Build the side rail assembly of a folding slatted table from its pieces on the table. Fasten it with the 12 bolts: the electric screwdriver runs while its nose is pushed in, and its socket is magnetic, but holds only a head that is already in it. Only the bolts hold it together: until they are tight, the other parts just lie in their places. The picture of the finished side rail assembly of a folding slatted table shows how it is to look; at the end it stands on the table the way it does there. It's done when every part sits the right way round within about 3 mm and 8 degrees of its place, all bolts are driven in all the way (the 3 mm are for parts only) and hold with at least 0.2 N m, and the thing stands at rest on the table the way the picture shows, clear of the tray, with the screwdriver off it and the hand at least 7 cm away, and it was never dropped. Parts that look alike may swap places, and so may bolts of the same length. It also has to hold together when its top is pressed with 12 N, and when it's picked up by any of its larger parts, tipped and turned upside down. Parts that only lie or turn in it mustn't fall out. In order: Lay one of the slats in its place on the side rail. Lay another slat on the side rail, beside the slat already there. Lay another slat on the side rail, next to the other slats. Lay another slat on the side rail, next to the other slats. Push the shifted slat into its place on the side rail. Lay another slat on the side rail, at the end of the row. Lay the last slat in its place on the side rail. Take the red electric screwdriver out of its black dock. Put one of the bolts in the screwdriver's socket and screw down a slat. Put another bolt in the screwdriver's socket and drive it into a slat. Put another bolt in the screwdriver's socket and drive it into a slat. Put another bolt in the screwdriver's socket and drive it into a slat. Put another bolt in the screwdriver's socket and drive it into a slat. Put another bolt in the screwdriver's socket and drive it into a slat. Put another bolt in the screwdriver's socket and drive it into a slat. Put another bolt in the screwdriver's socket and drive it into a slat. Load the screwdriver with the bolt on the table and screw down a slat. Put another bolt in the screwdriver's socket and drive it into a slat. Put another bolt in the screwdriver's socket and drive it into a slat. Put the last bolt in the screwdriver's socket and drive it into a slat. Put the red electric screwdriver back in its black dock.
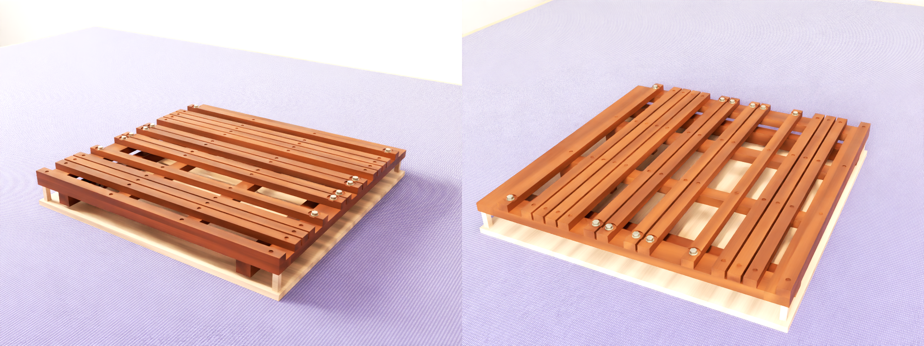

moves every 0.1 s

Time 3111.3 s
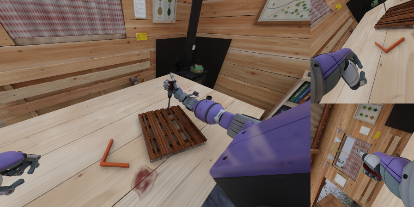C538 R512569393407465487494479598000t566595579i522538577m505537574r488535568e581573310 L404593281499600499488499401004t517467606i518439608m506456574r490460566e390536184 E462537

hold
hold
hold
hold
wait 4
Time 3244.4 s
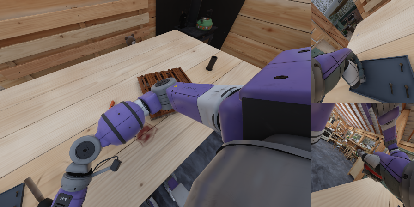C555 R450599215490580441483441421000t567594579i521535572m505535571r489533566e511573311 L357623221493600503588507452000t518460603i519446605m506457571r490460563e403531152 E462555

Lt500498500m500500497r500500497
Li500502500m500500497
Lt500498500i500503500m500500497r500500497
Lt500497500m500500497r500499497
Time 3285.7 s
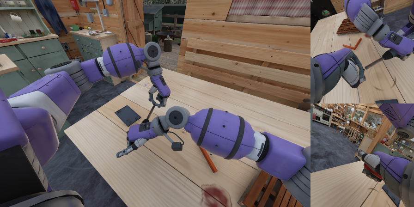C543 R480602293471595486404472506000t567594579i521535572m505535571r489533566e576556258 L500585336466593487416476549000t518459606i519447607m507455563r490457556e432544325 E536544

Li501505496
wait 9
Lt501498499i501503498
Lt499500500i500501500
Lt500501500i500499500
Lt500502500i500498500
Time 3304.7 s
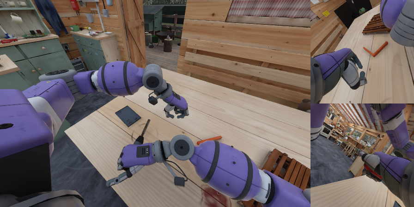C543 R472603276444582495418443494000t567594579i521535572m505535571r489533566e581575243 L525595323499600499400499497003t518466607i518439608m507456574r490459566e427550321 E536544

R498499495 L514531490502491492500
L506534495
L503533498
L501530500
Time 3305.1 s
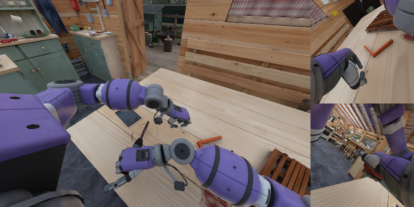C543 R471603274441581495420441493000t567594579i521535572m505535571r489533566e581576241 L529608320506600501401506489003t518466607i518439608m507456574r490459566e427557319 E536544

L501527500
L500519500e501505499
L500510499
hold
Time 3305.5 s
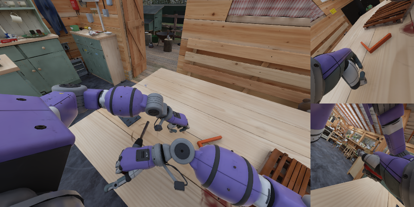C543 R471603274441581495419441493000t567594579i521535572m505535571r489533566e581576241 L529616320506600501401506489003t518466607i518439608m507456574r490459566e428559318 E536544

L500500500
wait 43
L499499501500499500500t500501500
L495493502499497500500
L489489504499495500500t500503500i500497500
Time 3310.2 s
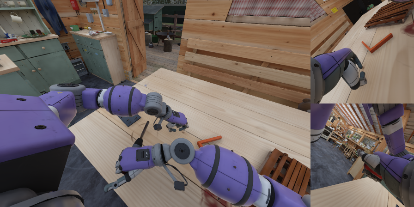C543 R471603274441581495420441493000t567594579i521535572m505535571r489533566e580576241 L528615321506600501401506486004t517467607i518439608m507456574r490459566e427559318 E536544

L480492509499492500500
L472497514498488501500t500503500
R500500500 L468499515497486501500t500504500i499497500
L468499516497486501500i499497500
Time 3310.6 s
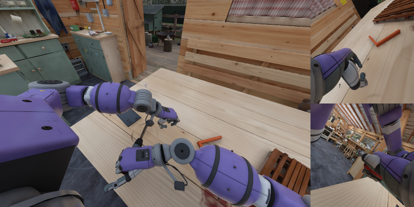C543 R471603274441581495420441493000t567594579i521535572m505535571r489533566e581576241 L516613326505600499405505469010t517471607i518435608m507456574r490459566e418554315 E536544

L469500515498486501500t500504500i499496500
L470500515498486501500
L469500514498486502500t499505500i499495500
L470500513498486502500t500503500i500497500
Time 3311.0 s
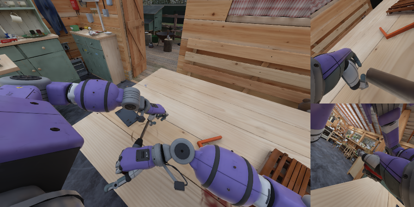C543 R471603274441581495420441493000t567594579i521535572m505535571r489533566e581576241 L503613332504600497413502450017t517476607i517430608m507456574r490459566e409547311 E536544

L471500513498486502500t499505500i499495500
L470500513498486502500t500503500i500498500
L469500513498486502500t499505500i499495500
L469500513498486502500t500503500i500497500
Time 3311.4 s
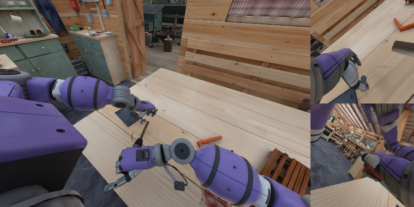C543 R471603274441581495420441493000t567594579i521535572m505535571r489533566e581576241 L490613338502600494425498434024t517480607i516426608m507456574r490459566e402541306 E536544

L469500515498486502500t499505501i499495500
L469500516498486502500
L469500515498486502500t499505503i499495503
L469500514498486502500t500502501i500498501
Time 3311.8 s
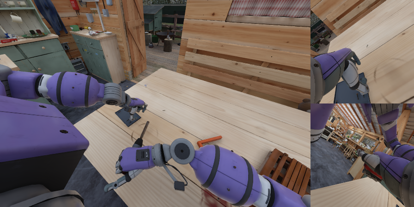C543 R471603274441581495420441493000t567594579i521535572m505535571r489533566e581576241 L477613344501600492441494420032t516485609i515421610m507456574r490459566e398534302 E536544

L469501514499486502500t499505506i499495506
L469501515499486502500
L470500514498486503500t499504507i499495508
L470500514498486503500t500502503i500498503
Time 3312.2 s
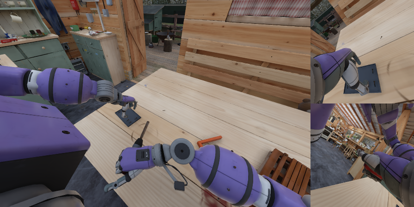C543 R471603274441581495420441493000t567594579i521535572m505535571r489533566e581576241 L464613350500599490459490409039t515490615i514415617m507456574r490459566e396529299 E536544

L469500514499486503500t500505507i500496507
L469500515499486503500t500503504i501498504
L469500516498486503500t500505506i501495507
L470500515499487503500t500502504i500499503
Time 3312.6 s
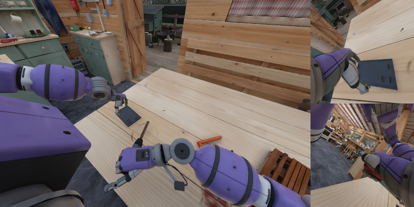C543 R471603274441581495419441493000t567594579i521535572m505535571r489533566e581576241 L451613356499599487478487403047t515495622i515410624m507456574r490459566e394526298 E536544

L474500513499488502500t501503504i500496503e497499496
L479499510499491502500t502502502i500498501
L489499505500495501500t502503501
Lt499502500
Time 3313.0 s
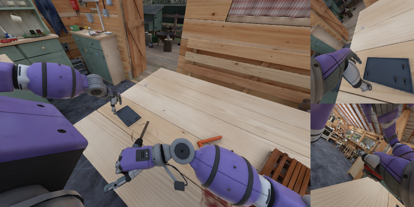C543 R471603274441581495419441493000t567594579i521535572m505535571r489533566e581576241 L443613359498599486490486401051t517498625i515407625m507456574r490459566e394525296 E536544

hold
hold
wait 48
L500500500500499500500
L500500500500492500500
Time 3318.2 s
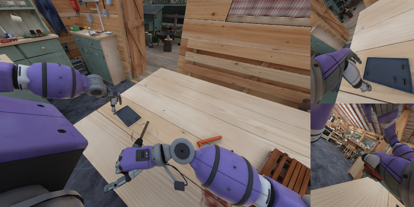C543 R471603274441581495419441493000t567594579i521535572m505535571r489533566e581576241 L444613359498599487490487401052t515499624i515407625m507456574r490459566e394525296 E536544

L500500500501483500500
L500500500501474501500
L499500501501469501500
L500500501501467500500
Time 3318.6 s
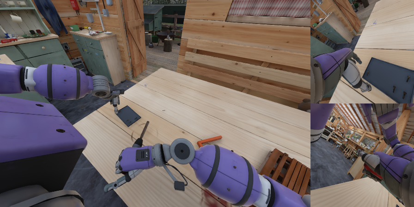C543 R471603274441581495419441493000t567594579i521535572m505535571r489533566e581576242 L444613360502599488523488403052t515499624i515407625m507456574r490459566e395528299 E536544

L499500501500465500500
L499500501500466500500
L500501500499466500500
L500501500499472500500
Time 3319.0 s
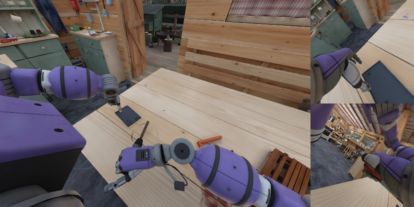C543 R471603274441581495419441493000t567594579i521535572m505535571r489533566e581576241 L444612360508599491567488426052t515499624i515407625m507456574r490459566e399535304 E536544

L500501500499479500500
L499500501499489500500
L500500500
hold
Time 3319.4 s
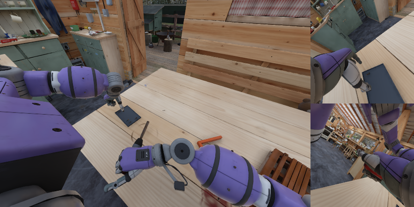C543 R471603274441581495419441493000t567594579i521535572m505535571r489533566e581576241 L444613360511599492580487441052t515499624i515407625m507456574r490459566e401538306 E536544

L500500500500500500500
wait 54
L501500499
L506502495
L513505490
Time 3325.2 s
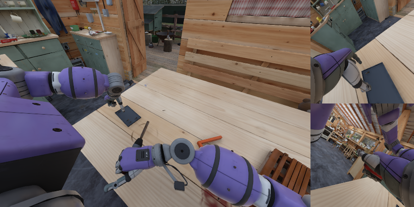C543 R471603274441581495419441493000t567594579i521535572m505535571r489533566e581576241 L445613359511599492580487441052t515499624i515407625m507456574r490459566e402538306 E536544

L517507486
L519509484
L513511489
L508512495
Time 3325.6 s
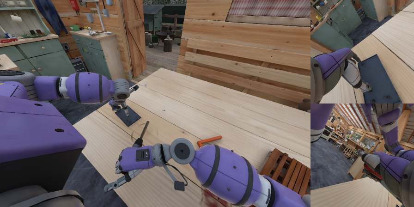C543 R471603274441581495419441493000t567594579i521535572m505535571r489533566e581576242 L451617354510599492580487441052t515499624i515407625m507456574r490459566e404542308 E536544

L505509500e505503504
L505504504
L506501507
L506500507
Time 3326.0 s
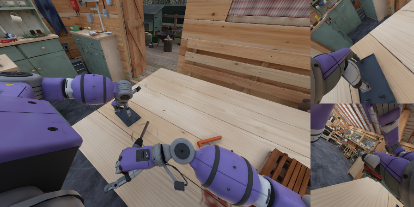C543 R471603274441581495419441493000t567594579i521535572m505535571r489533566e580576241 L454619356511599492580487441052t515499624i515407625m507456574r490459566e406544309 E536544

L503496505
L499493504
L494496505
L491502507
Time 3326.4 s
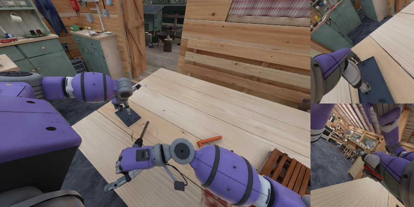C543 R471603274441581495419441493000t567594579i521535572m505535571r489533566e580576241 L453618358511599492580487441052t515499624i515407625m507456574r490459566e406544310 E536544

L495504505
L501503502
L504501500
L504500499
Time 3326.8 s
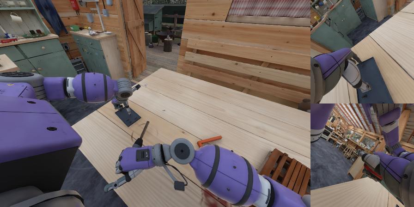C543 R471603274441581495419441493000t567594579i521535572m505535571r489533566e580576241 L453619359511599492580487441052t515499624i515407625m507456574r490459566e407544310 E536544

L504500499
L503501499
L504502499
L504503498
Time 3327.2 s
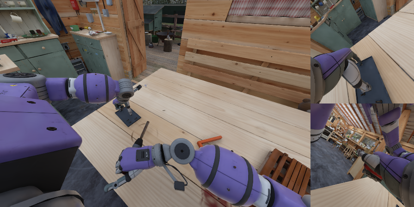C543 R471603274441581495419441493000t567594579i521535572m505535571r489533566e581576241 L455619358511599492580487441052t515499624i515407625m507456574r490459566e408545310 E536544

L505503496
L505501495
L505500495
L504500495
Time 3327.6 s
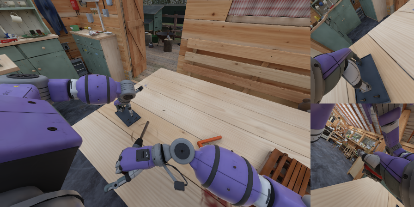C543 R471603274441581495419441493000t567594579i521535572m505535571r489533566e581576241 L457620356511599492580487441052t515499624i515407625m507456574r490459566e408546311 E536544

L502496497
L500490499500501500500t500498500i500502500
L496488501502505500500t500495497i500508492
L493491502503509501500t500491491i500512486
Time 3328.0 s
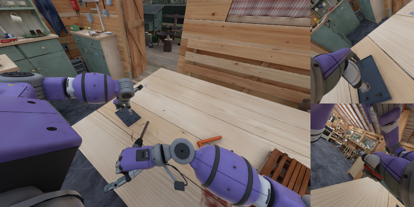C543 R471603274441581495420441493000t567594579i521535572m505535571r489533566e580576241 L456616356510599493577488437044t515495623i515414622m507456574r490459566e407545310 E536544

L491496502504514502500t501488483i501511483
L491499502505517502500t500491485i501509489
L491499502505518502500t501490490i502510495
L491499502505518502500t501490496i501510499
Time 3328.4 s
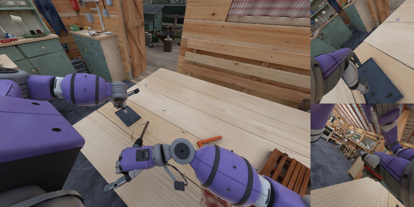C543 R471603274441581495420441493000t567594579i521535572m505535571r489533566e581576241 L452615357505600498560495420024t516482607i517428608m507456574r490459566e402540306 E536544

L490499502505518503500t501489499i501511500
L490500501505518503500t501491500i500505500
L491500502504518503500t501494500i501504500
L491500502504518503500t501496500i501504500
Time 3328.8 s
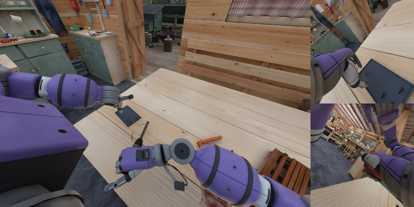C543 R471603274441581495420441493000t567594579i521535572m505535571r489533566e581576241 L448615358501600504537503407010t518471606i518436608m507456574r490459566e398534302 E536544

L491500502504517503500t500494500i500505500
L492499501503514503500t500494500i500505500
L495499501502509502500t500499498i501505498m500500499r500500499
Lt501492495i502512494m500500497r500500497
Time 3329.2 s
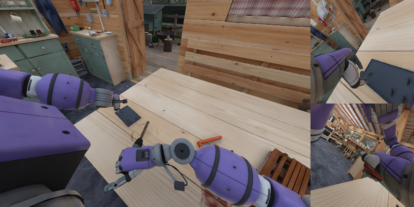C543 R471603274441581495420441493000t567594579i521535572m505535571r489533566e581576241 L445615359498600508519508402002t518466605i519442607m507456573r490459566e395529299 E536544

Lt502484490i504518489
Lt502485492i503514492m500500497r500500497
Lt499504503i498492505m499500502r500500502
hold
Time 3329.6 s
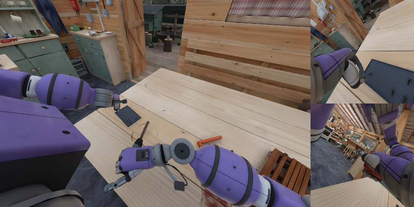C543 R471603274441581495419441493000t567594579i521535572m505535571r489533566e581576241 L445615359498600508520508402000t518461604i519447605m506456572r490460564e395529299 E536544

Lt499505503
Lm500500502
hold
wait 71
L501503500501499500500
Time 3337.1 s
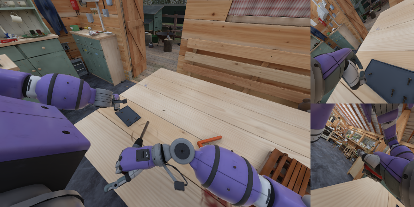C543 R471603274441581495419441493000t567594579i521535572m505535571r489533566e581576241 L445615359498600508520508402001t517465606i518441608m506456575r490459566e395529299 E536544

L501509500503496501500
L502514499504493501500
L502517499505492501500
L502516499505493501500
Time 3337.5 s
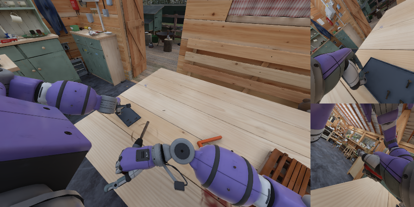C543 R471603274441581495419441493000t567594579i521535572m505535571r489533566e581576241 L446621359496599513529514405001t517465606i518441608m506456575r490459566e397534301 E536544

L501514500503496501500
L501511500501498501500
L500509500
L500507500
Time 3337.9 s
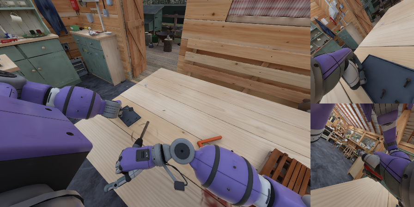C543 R471603274441581495419441493000t567594579i521535572m505535571r489533566e581576241 L446626359494599515532516406001t517465606i518441608m506456575r490459566e399539303 E536544

L500506500
L501505500
hold
L500504500500500500500t501501503
hold
Lt501502503
Lt501502503
hold
Lt502503504
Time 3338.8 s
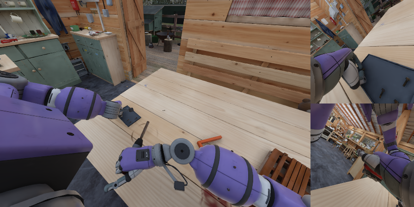C543 R471603274441581495420441493000t567594579i521535572m505535571r489533566e580576242 L446626359495599516532516407000t517463605i518441608m506456575r490459566e399540304 E536544

hold
Lt501502502i500501500
Lt501500500i501503499m500500499
Lt501497499i501505498m500500497r500500497
Lt501495498i501506496
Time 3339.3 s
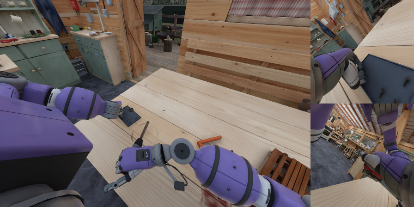C543 R471603274441581495420441493000t567594579i521535572m505535571r489533566e580576242 L446626359495599515531516406000t517463605i519444607m506457573r490459565e399540304 E536544

Lt501497499i500503498m500500497r500500497
Lt501496499i500503499m500500497r500500497
Lt501499501i500501501m500500497
Li500500501m500500497r500500497
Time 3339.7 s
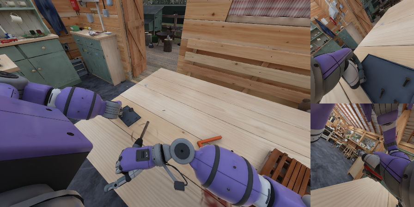C543 R471603274441581495419441493000t567594579i521535572m505535571r489533566e580576242 L446626359495599515532516406000t517461605i519446606m506456569r490459561e399540304 E536544

Lm500500497r500499498
Lt500497500i500502499
Li501503499m500499498r500499499
Lt501496499m500499498r500499499
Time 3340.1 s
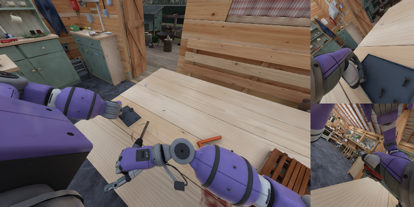C543 R471603274441581495419441493000t567594579i521535572m505535571r489533566e580576242 L446626359495599515531516406000t517460604i519446607m506456566r490458559e399540304 E536544

Lt501496499i501504498m500499498r500499498
Lm500500498
Lt501497499i500504498m500500498r500499498
Lt501499500i500502499m500501500r499500500
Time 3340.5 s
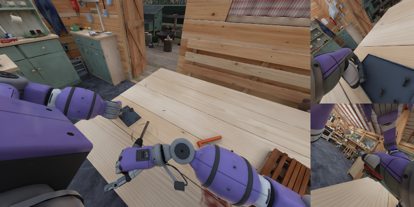C543 R471603274441581495419441493000t567594579i521535572m505535571r489533566e580576242 L446626359495599515532516407000t517460604i519447607m506455563r490457556e399540304 E536544

Lm500500502r500501501
Lr500501502
Lm500500502r500501502
hold
L500502500m500500501
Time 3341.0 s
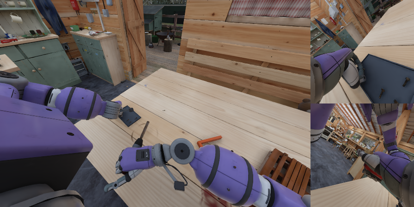C543 R471603274441581495419441493000t567594579i521535572m505535571r489533566e580576242 L446626359495599515532516406000t517460604i519447607m506456566r490458559e399540304 E536544

L500500500r500500501
L500498500
L500496500t501498500
L500494500
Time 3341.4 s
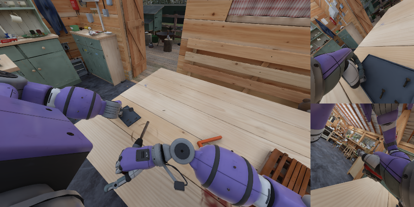C543 R471603274441581495419441493000t567594579i521535572m505535571r489533566e581576241 L446625359495599515531516406000t518460605i519447607m506456566r490458560e399539303 E536544

L500492500t500497499i500503499
L499493501i500504498m500500499r500500499
Lt500496498m500500498r500499498
Lt501495498i501505498
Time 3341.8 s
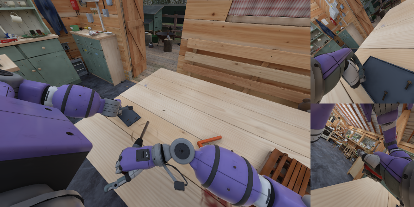C543 R471603274441581495419441493000t567594579i521535572m505535571r489533566e581576241 L446623359495599515531516406000t518460605i519447607m506456566r490458559e399538303 E536544

Lm500499498r500499498
Li501505497r500499498
Lm500500498
Lt500494497m500500499
